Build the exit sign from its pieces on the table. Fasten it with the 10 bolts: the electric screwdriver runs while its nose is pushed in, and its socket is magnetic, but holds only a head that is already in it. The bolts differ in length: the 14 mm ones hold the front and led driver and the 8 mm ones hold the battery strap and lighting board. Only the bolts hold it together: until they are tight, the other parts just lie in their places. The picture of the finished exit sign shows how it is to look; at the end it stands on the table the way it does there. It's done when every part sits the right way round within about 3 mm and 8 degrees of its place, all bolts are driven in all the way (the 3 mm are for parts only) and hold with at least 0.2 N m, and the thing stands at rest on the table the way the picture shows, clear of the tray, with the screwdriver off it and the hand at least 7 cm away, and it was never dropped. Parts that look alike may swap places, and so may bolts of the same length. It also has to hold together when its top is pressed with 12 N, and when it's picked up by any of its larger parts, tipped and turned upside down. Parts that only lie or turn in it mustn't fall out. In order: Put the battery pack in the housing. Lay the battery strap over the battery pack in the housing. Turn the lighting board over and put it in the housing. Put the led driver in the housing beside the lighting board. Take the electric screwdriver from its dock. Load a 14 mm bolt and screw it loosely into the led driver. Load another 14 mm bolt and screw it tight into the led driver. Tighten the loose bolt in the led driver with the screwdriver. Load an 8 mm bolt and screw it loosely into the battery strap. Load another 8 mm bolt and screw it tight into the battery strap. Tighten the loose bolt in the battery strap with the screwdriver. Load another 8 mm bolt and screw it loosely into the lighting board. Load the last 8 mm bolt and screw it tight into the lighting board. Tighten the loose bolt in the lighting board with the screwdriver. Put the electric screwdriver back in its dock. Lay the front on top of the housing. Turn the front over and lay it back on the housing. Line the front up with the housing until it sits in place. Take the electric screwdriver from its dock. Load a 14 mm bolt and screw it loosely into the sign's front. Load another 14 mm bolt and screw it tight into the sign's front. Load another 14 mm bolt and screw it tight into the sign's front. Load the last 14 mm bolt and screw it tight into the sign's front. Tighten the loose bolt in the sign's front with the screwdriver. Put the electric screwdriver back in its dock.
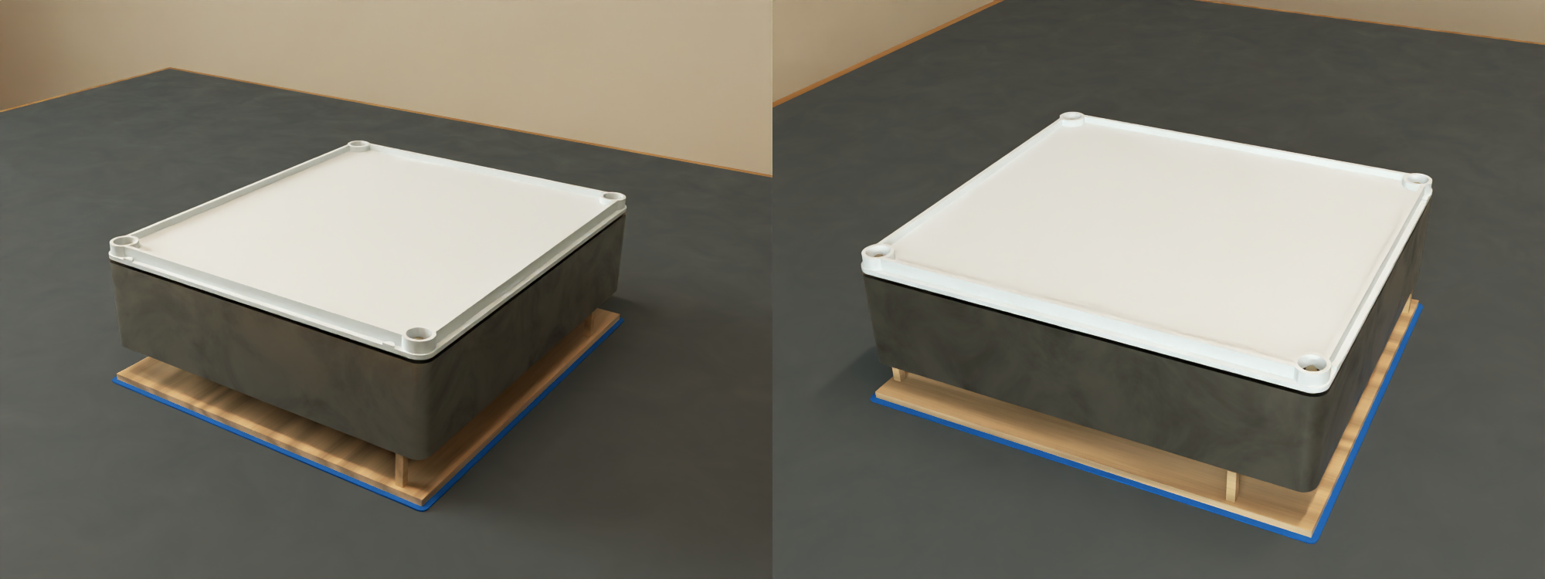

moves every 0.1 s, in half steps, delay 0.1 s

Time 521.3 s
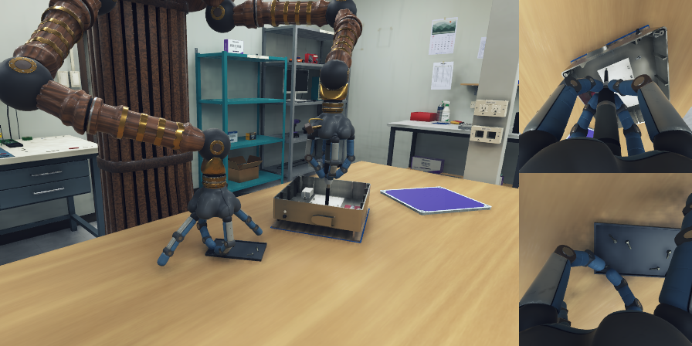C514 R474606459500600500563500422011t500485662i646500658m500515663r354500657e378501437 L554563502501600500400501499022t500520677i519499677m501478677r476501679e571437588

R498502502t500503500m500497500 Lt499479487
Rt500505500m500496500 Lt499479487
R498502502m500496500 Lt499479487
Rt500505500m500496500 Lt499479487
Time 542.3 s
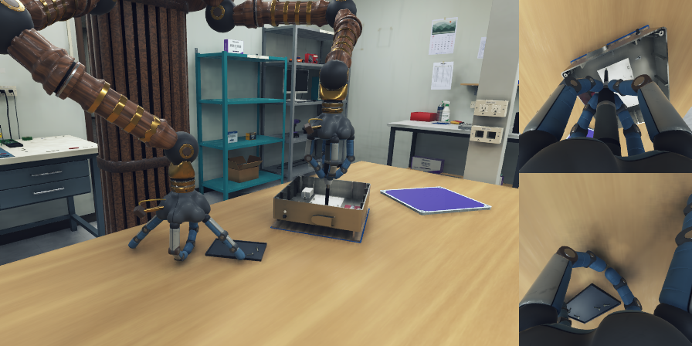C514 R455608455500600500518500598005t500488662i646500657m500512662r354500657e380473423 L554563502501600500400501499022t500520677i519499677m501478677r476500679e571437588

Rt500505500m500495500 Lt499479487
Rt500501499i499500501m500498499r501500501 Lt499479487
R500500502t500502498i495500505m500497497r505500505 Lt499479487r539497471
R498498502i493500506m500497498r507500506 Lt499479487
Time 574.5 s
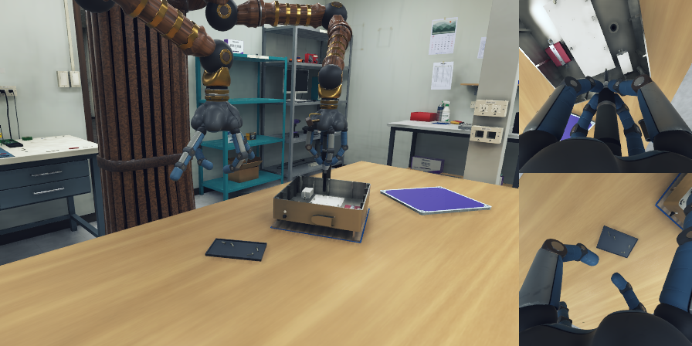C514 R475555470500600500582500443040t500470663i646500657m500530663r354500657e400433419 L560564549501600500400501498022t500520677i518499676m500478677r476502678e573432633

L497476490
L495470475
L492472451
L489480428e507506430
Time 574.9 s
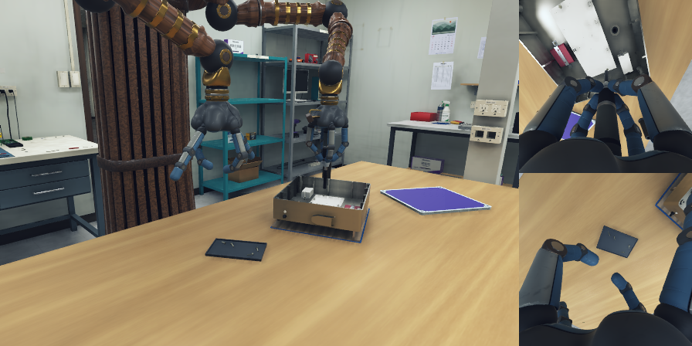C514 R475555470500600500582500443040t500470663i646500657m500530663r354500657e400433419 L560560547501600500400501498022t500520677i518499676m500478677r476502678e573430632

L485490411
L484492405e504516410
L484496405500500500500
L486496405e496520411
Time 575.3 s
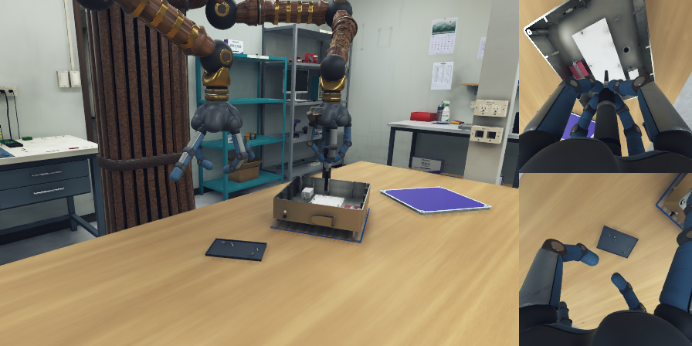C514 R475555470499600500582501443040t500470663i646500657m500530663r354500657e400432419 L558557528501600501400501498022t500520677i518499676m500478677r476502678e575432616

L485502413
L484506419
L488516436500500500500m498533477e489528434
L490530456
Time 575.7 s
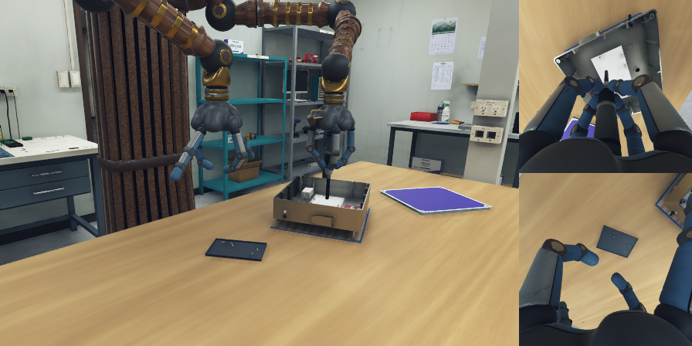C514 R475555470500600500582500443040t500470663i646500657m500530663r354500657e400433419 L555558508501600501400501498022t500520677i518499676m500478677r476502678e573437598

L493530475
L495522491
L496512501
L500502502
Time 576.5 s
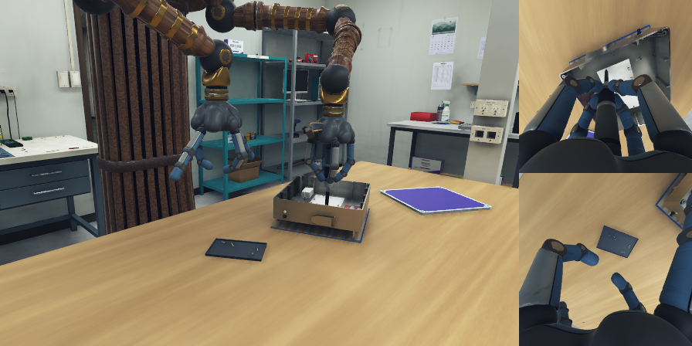C514 R475555470500600500582500443040t500470663i646500657m500530663r354500657e400433419 L554566502500600501400500498022t500520677i518499676m500478677r476502678e571444591

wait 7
Lt501478486
Lt501478486
Lt501478486r536499476
Lt501478486
Lt501478486
Lt501478486
Lt501478486
Lt501478486
Lt501478486
Lt501478486
Lt501478486
Lt501478486
Lt501478486
Lt501478486
Lt501478486
L498498500t501478486
L498500500t501478486
L496504499t501478486
L496504501498500498500t501478486
Lt501478486
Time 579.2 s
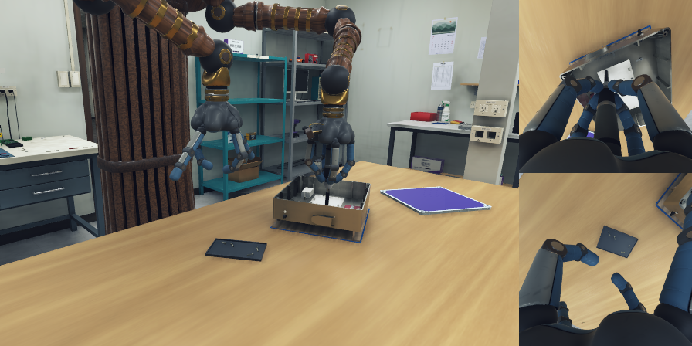C514 R475555470500600500582500443040t500470663i646500657m500530663r354500657e400433419 L554567501500600501400500498022t500520677i518499676m500478677r476502678e571444590

L497502504t501478486
Lt501478486
Lt501478486
Lt501478486
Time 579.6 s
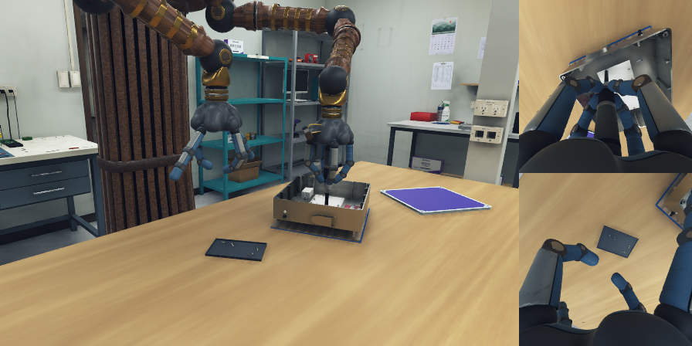C514 R475555470500600500582500443040t500470663i646500657m500530663r354500657e400433419 L553567501501600500400501498022t500520677i518499676m500478677r476502678e571444590

Lt501478486
L500500502t501478486
Lt501478486
Lt501478486
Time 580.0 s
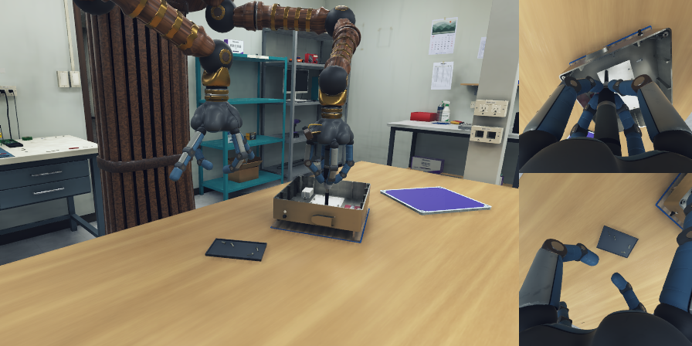C514 R475555470500600500582500443040t500470663i646500657m500530663r354500657e400433419 L553567501501600500400501498022t500520677i518499676m500478677r476502678e571444590

Lt501478486
Lt501478486
Lt501478486
Lt501478486
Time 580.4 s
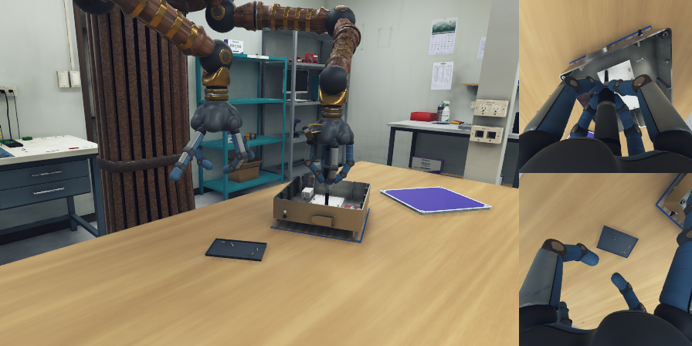C514 R475555470500600500582500443040t500470663i646500657m500530663r354500657e400433419 L554567501501600500400501498022t500520677i518499676m500478677r476502678e571444591

Lt501478486
Lt501478486
L498502502t501478486
L498504502t501478486
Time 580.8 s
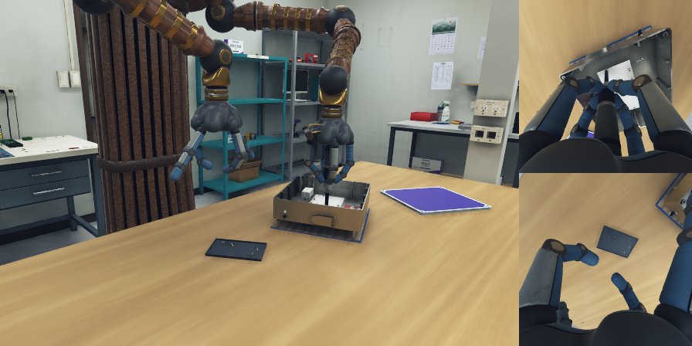C514 R475555470500600500582500443040t500470663i646500657m500530663r354500657e400433419 L554567501501600500400501498022t500520677i518499676m500478677r476502678e571444591

L498510502t501478486
L498516500t501478486
L500516500t501478486
L500518502t501478486
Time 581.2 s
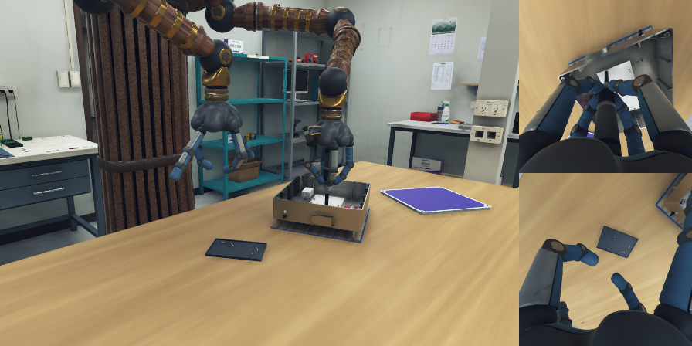C514 R475555470500600500582500443040t500470663i646500657m500530663r354500657e400433419 L553568501501600500400501498022t500520677i518499676m500478677r475502678e571446590

L500520502i470501478m501533477r537498475
L500522502
hold
L500522502m500533478
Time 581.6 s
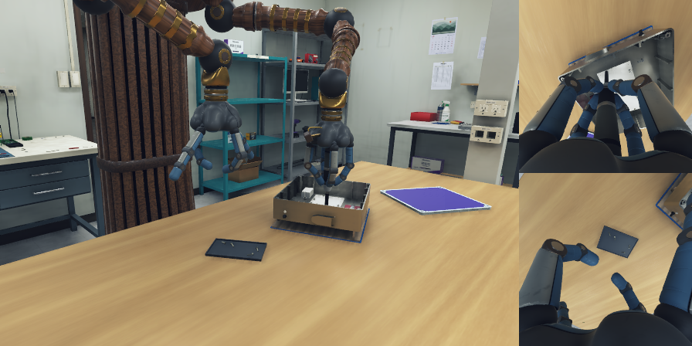C514 R475555470500600500582500443040t500470663i646500657m500530663r354500657e400433419 L553569501501600501400501498022t500520677i518499676m500479677r476502678e571446590

L499522504
hold
L499524504
hold
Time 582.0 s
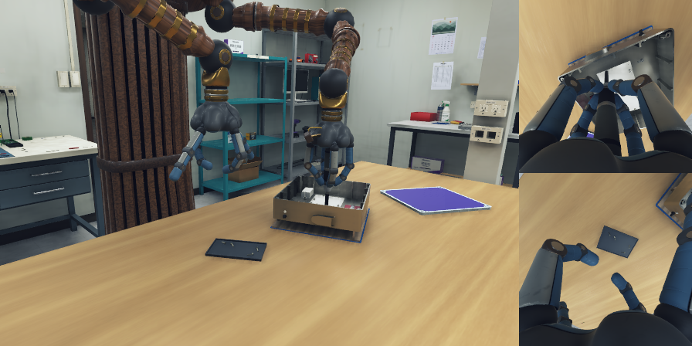C514 R475555470500600500582500443040t500470663i646500657m500530663r354500657e400433419 L553569501501600501400501498022t500520677i518499676m500479677r476502678e571447589

hold
hold
hold
hold
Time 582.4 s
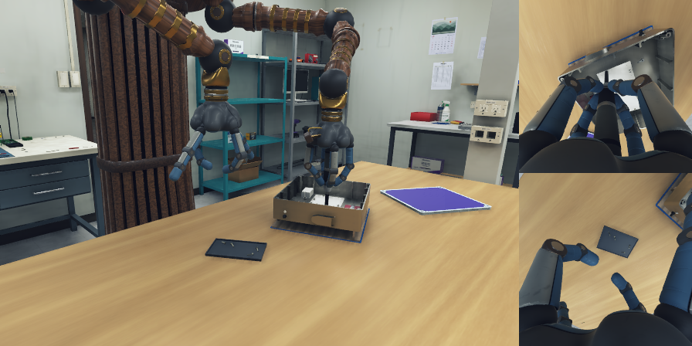C514 R475555470500600500582500443040t500470663i646500657m500530663r354500657e400433419 L553569501501600501400501498022t500520677i518499676m500479677r476502678e571447589

hold
hold
hold
Li471502479
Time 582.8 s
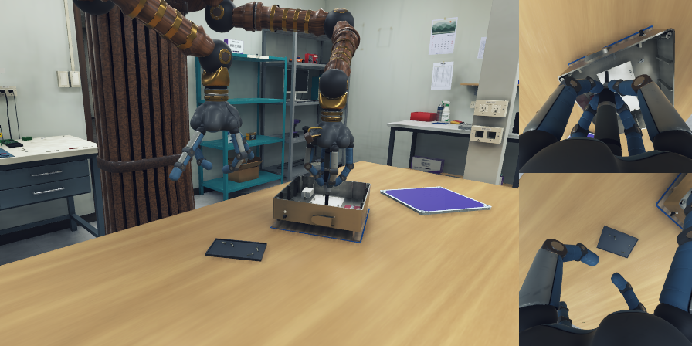C514 R475555470500600500582500443040t500470663i646500657m500530663r354500657e400433419 L553569501501600501400501498022t500520677i517498676m498478677r475504678e571447589

hold
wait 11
L499520504
L497518504
L498512502
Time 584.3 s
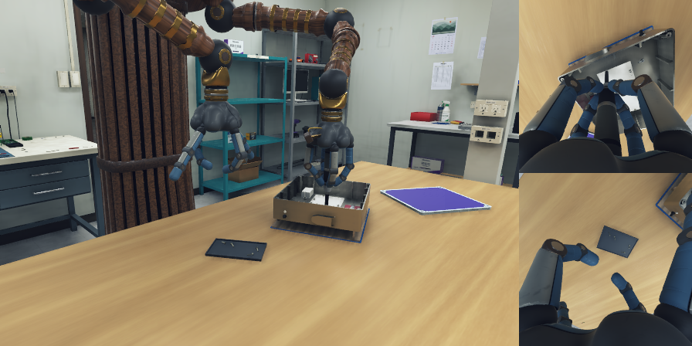C514 R475555470500600500582500443040t500470663i646500657m500530663r354500657e400433419 L553569501501600501400501498022t500520677i517499676m499478677r475503678e571447590

L500506502
L500498502e499498496
L499490504
L499484504
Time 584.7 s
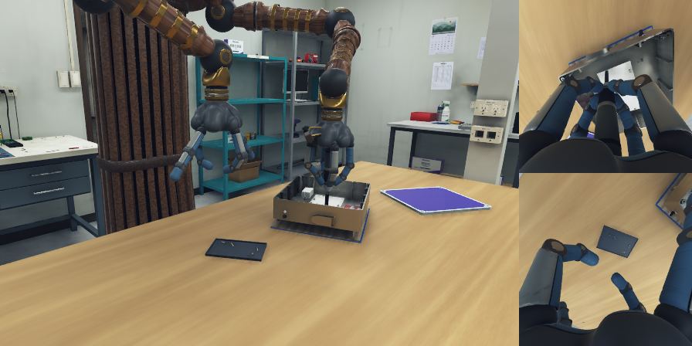C514 R475555470500600500582500443040t500470663i646500657m500530663r354500657e400433419 L554568501501600501400501498022t500520677i517499676m499479677r475503678e571446590

L498478502
L498470500i470501478
L498474502
L497488504
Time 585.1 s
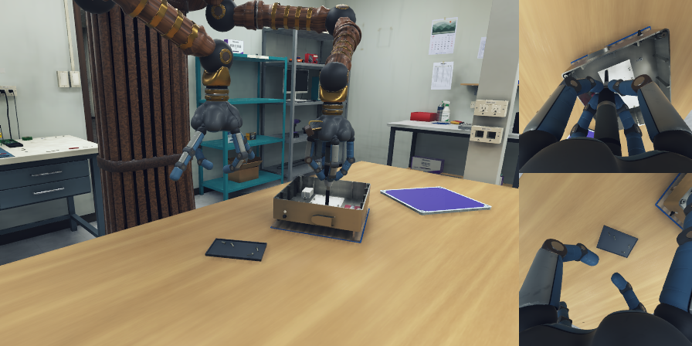C514 R475555470500600500582500443040t500470663i646500657m500530663r354500657e400433419 L554564501501600500400501498022t500520677i518499676m500478677r475502678e572443591

L498494502
hold
Lm499533477
hold
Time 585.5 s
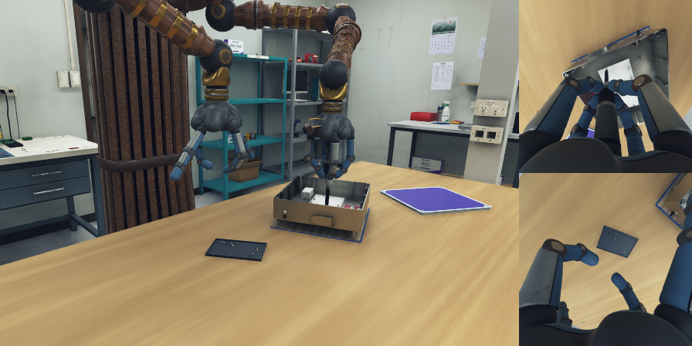C514 R475555470500600500582500443040t500470663i646500657m500530663r354500657e400433419 L554563501501600500400501498022t500520677i518499676m500478677r475502678e572443591

L498498502
Li470500478
hold
Lr537499475
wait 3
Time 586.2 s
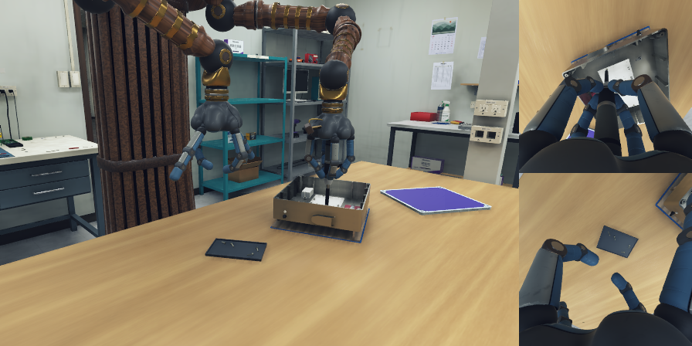C514 R475555470500600500582500443040t500470663i646500657m500530663r354500657e400433419 L554563501501600500400501498022t500520677i518499676m499478677r475503678e572443591

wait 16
Lm499533477
hold
hold
hold
hold
hold
hold
hold
hold
hold
hold
hold
hold
hold
hold
L498488502
L500474502e501484496
L501452506i469500477
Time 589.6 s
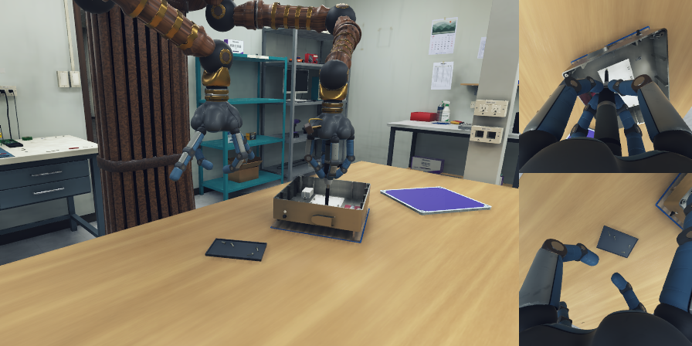C514 R475555470500600500582500443040t500470663i646500657m500530663r354500657e400433419 L554563501501600500400501498022t500520677i518499676m499478677r475503678e572442592

L502426512
L506420529e506448531
L511432554
L516452577m499533477
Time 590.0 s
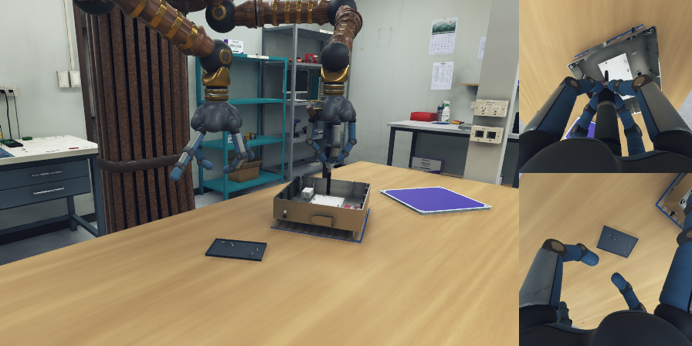C514 R475555470500600500582500443040t500470663i646500657m500530663r354500657e400433419 L555549504502600500400502498022t500520677i517499676m499478677r475503678e573432597

L516478595e506476579
L515492601
L514494605e499482587
L515496603
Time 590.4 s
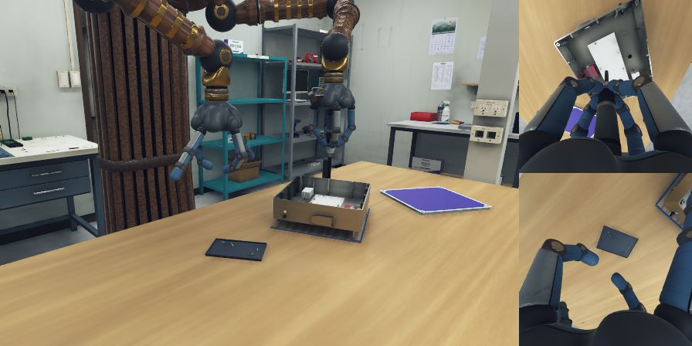C514 R475555470500600500582500443040t500470663i646500657m500530663r354500657e400433419 L558543523502600500400502499022t500520677i517499676m499478677r475503678e574425616

L519498601e489484583
L521496602
L519490601
L517492601502500500500e477478582
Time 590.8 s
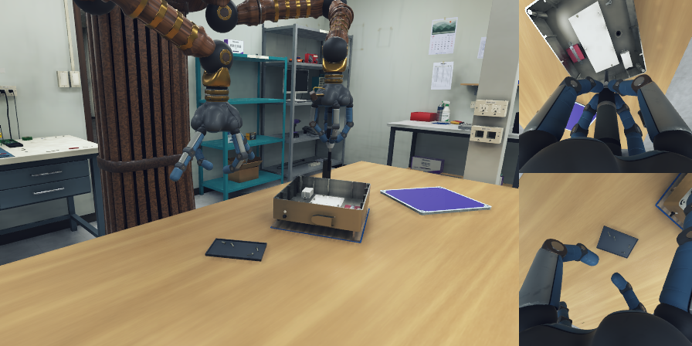C514 R475555470500600500582500443040t500470663i646500657m500530663r354500657e400433419 L562543546501600499400501499022t500520677i517499676m499478677r475503678e571421637

L515500601
L515502599e472486577
L515502601t501478486
L517500603502500500500t501478486e462482574
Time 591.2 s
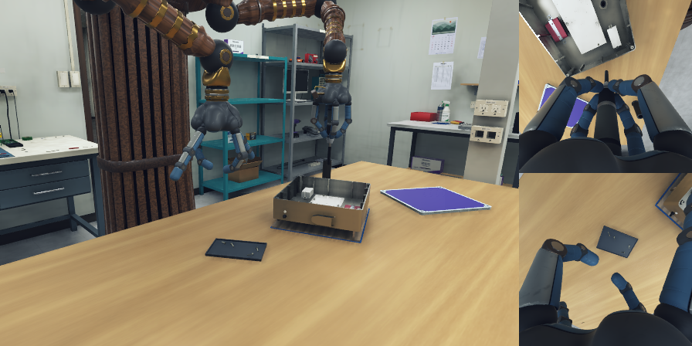C514 R475555470500600500582500443040t500470663i646500657m500530663r354500657e400433419 L566543569501600500400501499022t500520677i517499676m499478677r475503678e565416657

L520496606
L521492604e452478570
L517496601
L515498603r537498476e452482560
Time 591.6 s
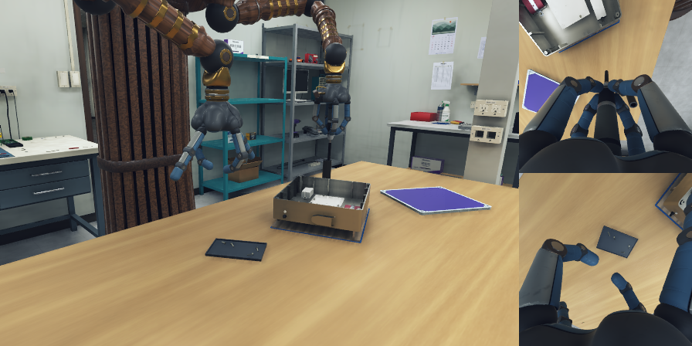C514 R475555470500600500582500443040t500470663i646500657m500530663r354500657e400433419 L571543592501600500400501499022t500520677i517499676m499478677r475503678e554412675

L512498605
L512498605e448484556
L515498603
L517498603502500500500e452488544
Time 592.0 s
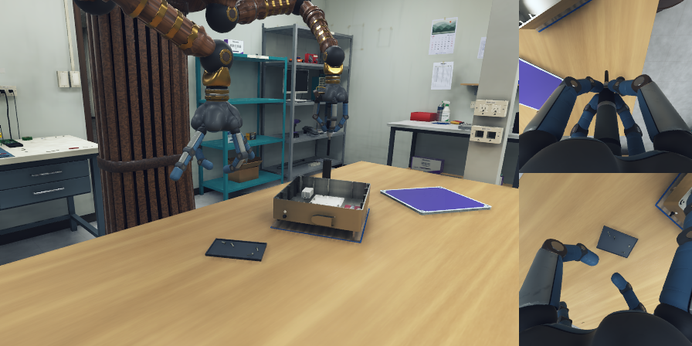C514 R475555470500600500582500443040t500470663i646500657m500530663r354500657e400433419 L575543615501600500400501499022t500520677i517499676m499478677r475503679e542408690

L515500603
L512506592e459498533
L510512574
L508514547
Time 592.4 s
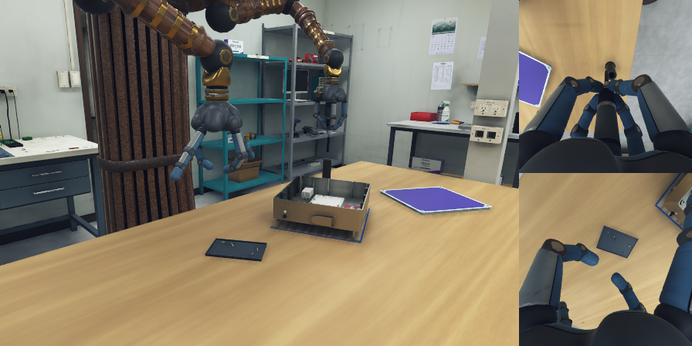C514 R475555470500600500582500443040t500470663i646500657m500530663r354500657e400433419 L578545637500600500400500499022t500520677i517499676m499478677r475503679e530406700

L503512525
L501508508t501479486
L498502502t501479486
hold
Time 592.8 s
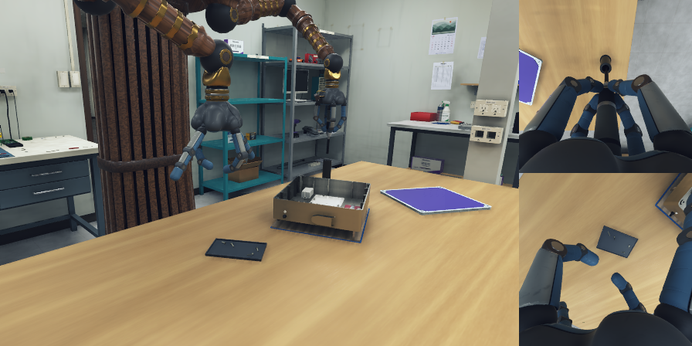C514 R475555470500600500582500443040t500470663i646500657m500530663r354500657e400433419 L580548644500600501400500499022t500520677i517499676m499478677r475503679e528408703

Lt501479486
Lt501479486
Lt501479486
Lt501479486
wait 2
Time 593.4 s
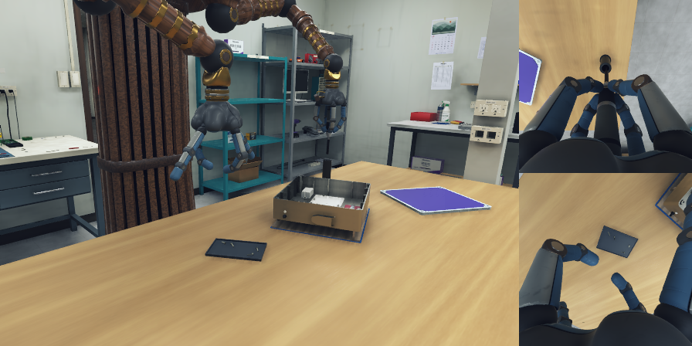C514 R475555470500600500582500443040t500470663i646500657m500530663r354500657e400433419 L580548644501600501400501499022t500520677i517499676m499478677r475503679e528408703

hold
L498502500
L500510500498500500500
L498524500t501479487e512522498
L496540501498500498500t501479487
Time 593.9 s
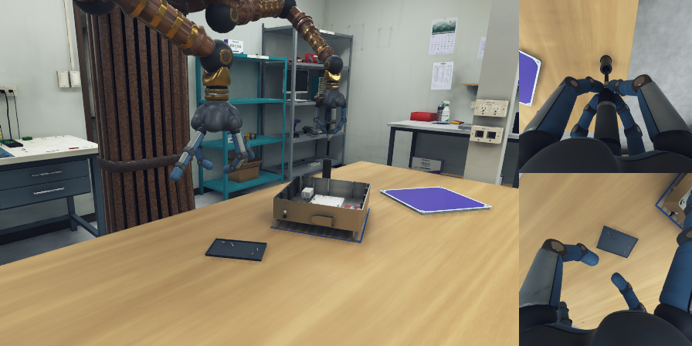C514 R475555470500600500582500443040t500470663i646500657m500530663r354500657e400433419 L580550644500600500400500499022t500520677i517499676m499478677r475503679e528410703

L498552500
L498560500e521552495
L496560499
L496558501
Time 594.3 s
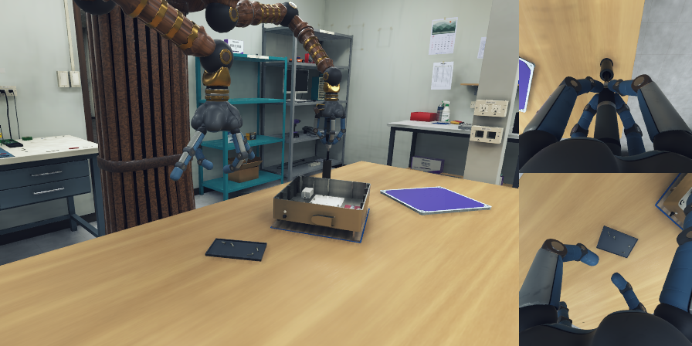C514 R475555470500600500582500443040t500470663i646500657m500530663r354500657e400433419 L580564644501600500400501499022t500520677i517499676m499478677r475503679e531419703

L498548500e515544492
L498536498
L498524498r537497476
L498514500
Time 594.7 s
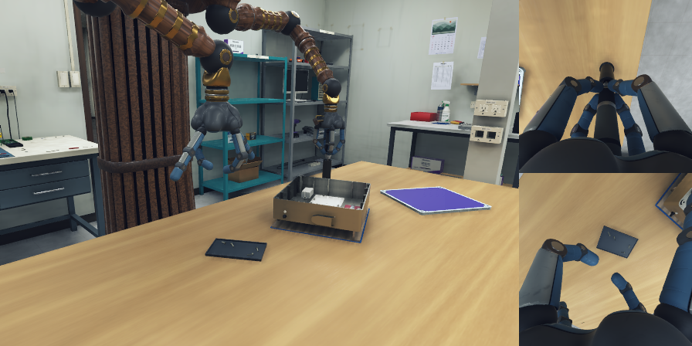C514 R475555470500600500582500443040t500470663i646500657m500530663r354500657e399434419 L580574644501600500400501499022t500520677i517499676m499478677r475503679e534429702

L496512499t501479487
L496512499t501479487
L498508500t501479487
L500504500i469499477
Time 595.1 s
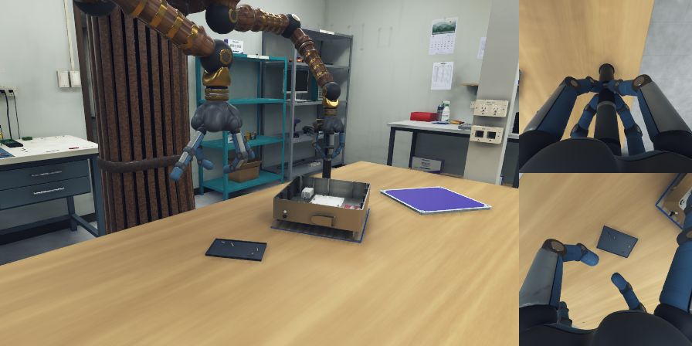C514 R475555470500600500582500443040t500470663i646500657m500530663r354500657e399434419 L580578644501600500400501499022t500520677i517499676m499479677r475503679e534432702

hold
Lt501479486
hold
Lt501479487
Lt501479487
L500504500t500486492i479499486m500523487r525498486
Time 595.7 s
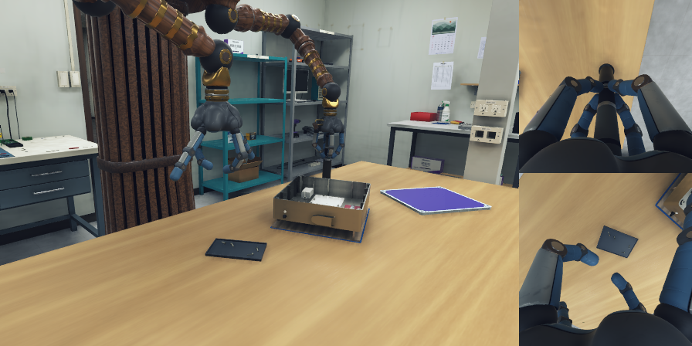C514 R475555470500600500582500443040t500470663i646500657m500530663r354500657e400434419 L580578644501600500400501499022t500520677i518499676m499478677r475503679e534433702

Lt500497498i495500497m500506497r506499497
Lt500501500i501500500m500499500r499500500
Lt500501500i501500500m500499500r499500500
L498504500t500501500i502500500m500498500r499500500
Lt500502500i502499500m500498500r498499500
Lt500507500i510500501m500492500r494498500
Lt500516501i516500502m501486501r487497500
Lt500516501i517501502m501487501r488497500
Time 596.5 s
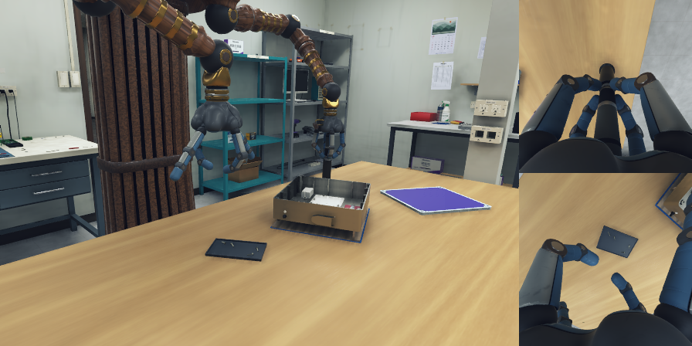C514 R475555470500600500582500443040t500470663i646500657m500530663r354500657e400434419 L581578644501600500400501499035t500527678i525499677m499473677r469503679e534433702

Lt500510501m501491501r493498500
hold
hold
Li501500500m500499500
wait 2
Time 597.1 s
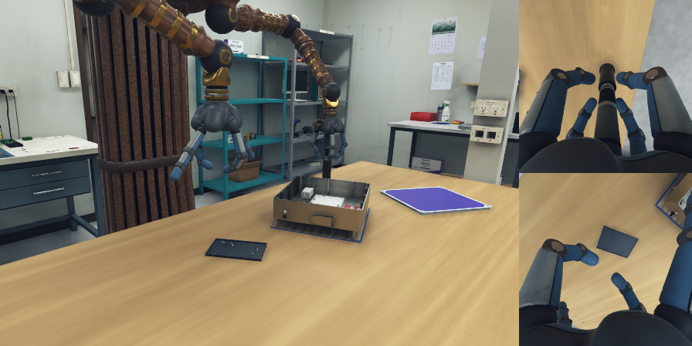C514 R475555470500600500582500443040t500470663i646500657m500530663r354500657e400434419 L581578644502600500400502499060t500540679i539500679m500461679r460500679e534433702

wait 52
Rt500495505i498500503m500505505r503500503
Rt500475515i488500510m500526515r513500510
Rt500451519i475500517m500550519r525500517
Rt500437511i469500518m500567511r531500517
Rt500450502i475500512m500550502r524500512
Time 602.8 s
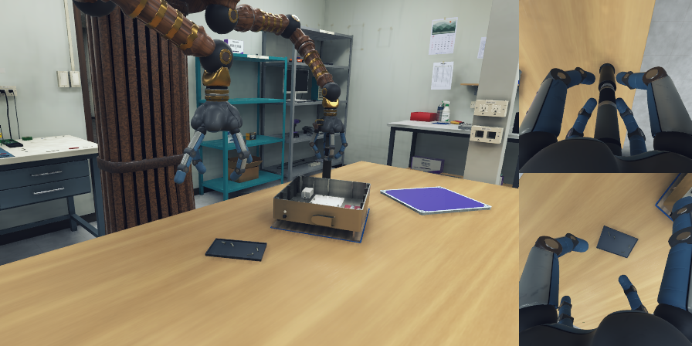C514 R475555470500600500582500443111t500434681i629500670m500565681r371500670e400434419 L580578644502600500400502499060t500540679i539500679m500461679r460500679e534433702

Rt500468496i486500506m500533496
hold
hold
hold
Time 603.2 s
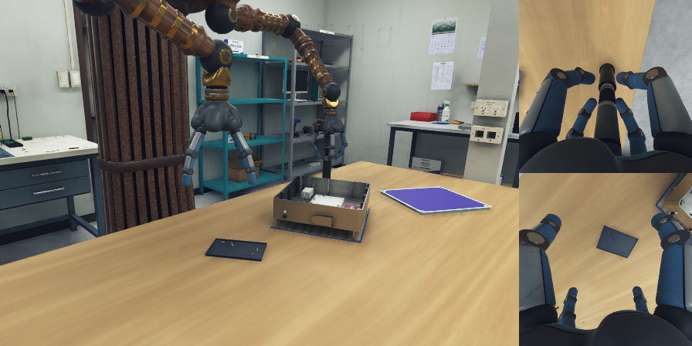C514 R475555470500600500582500443195t500391679i610500679m500608679r389500679e400434419 L581578644502600500400502499060t500540679i539500679m500461679r460500679e534433702

Rt500499500
hold
Rt500503500i499500500m500499500r502500500 Lt500501500i502500500m500498500r499500500
R507498505t500508500i493500500m500494500r507500500 L496494499t500504500i506500500m500494500r495500500
R521494511500498498500t500512500i488500500m500489500r512500500 L498478500i505500500m500495500
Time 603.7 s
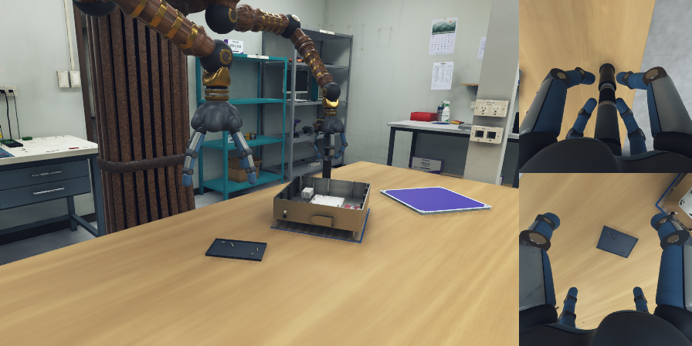C514 R475555470500600500582500443195t500391679i609500679m500609679r390500679e400434419 L581578644502600500400502499061t500540679i540500679m500460679r460500679e534433702

R542490522501494496500t500511500i489500500m500489500r511500500 L500452500t500503500
R560486534503490494500t500508500i489500499m500490499r511500499e553506513 L498426500e490442501
R573484544503490492500t500505500i489500500m500490500r511500500 L496408501
R581482547503488490500t500504500i489500500m500489500r511500500e566510519 L496396503e480422501
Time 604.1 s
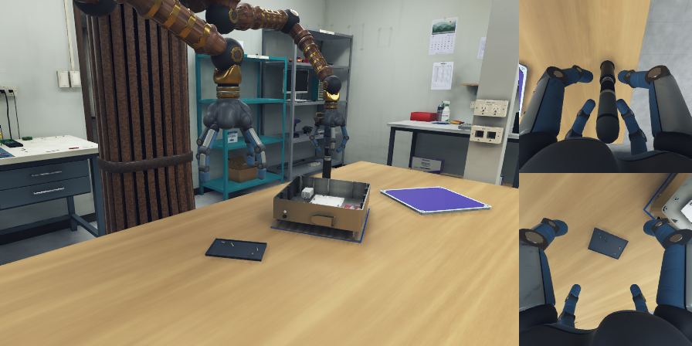C514 R485553475502600501585499447171t500405679i595500679m500596679r404500679e407435421 L581568644502600500400502499069t500545679i544500679m500456679r456500679e532425703

R582480549503488490500t500505500i488500500m500489500r512500500 L498392500
R584482549503488490500t500507500i489500500m500489500r512500500e567512525 L499398494498500502500t500501500i501500500m500499500r499500500e478428495
R584484549503488490500t500508500i489500500m500489500r512500500 L509418475497500504500t500505500i505500500m500495500r495500500
R587478548503488490500t500509500i488500500m500489500r512500500e565510529 L526440453495502505500
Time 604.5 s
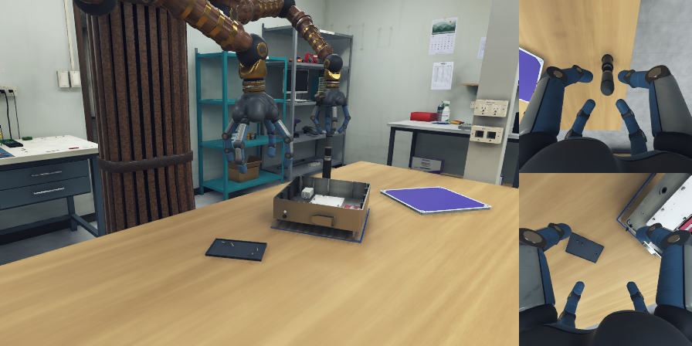C514 R504549486508600504589495455152t500411679i581500679m500582679r419500679e422437426 L581546643502600499400502499070t500545679i545500679m500455679r455500679e526407703

R587478546505488491500t500509500i488500500m500489500r512500500 L541466433495504509500
R589478548505488491500t500509500i488500500m500488500r512500500e562510534 L551484422493504509500e564526458
R586480550503488490500t500509500i488500500m500488500r512500500 L551494416493504509500
R580482553503488490500t500509500i488500500m500488500r512500500e560510538 L549496416493504509500
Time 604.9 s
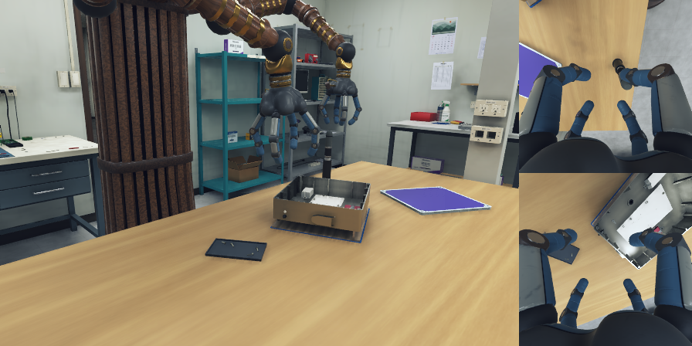C514 R524545497513599508593491463127t500423679i567500679m500569679r433500679e436439433 L589537630496600496400496501079t500549679i549500679m500451679r451500679e534407696

R578484553504488488500t500511500i488500500m500488500r512500500 L549496416491504509500e563544448
R578482549504488488500t500512500i490500500m500488500r506500500 L556490415491504507500
R579480545503488490500t500512500i495500500m500494500r505500500 L560490415493504507500
R581482543503488490500t500512500i496500500m500495500r504500500e554518547 L556494415493504507500e559548431
